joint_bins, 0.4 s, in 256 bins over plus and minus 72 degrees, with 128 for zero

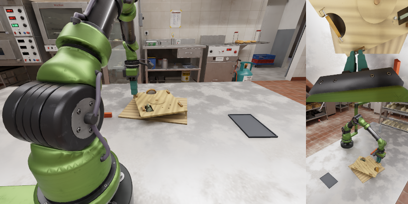R joints 17 44 18 82 -33 67 -101, 500 -47 58, 0 0 -100, -100 6 0, 11. Camera -174 -122 314, 90 -2 -43, -3 -100 -1

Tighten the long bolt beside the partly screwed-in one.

135 129 139 129 119 129 78 30
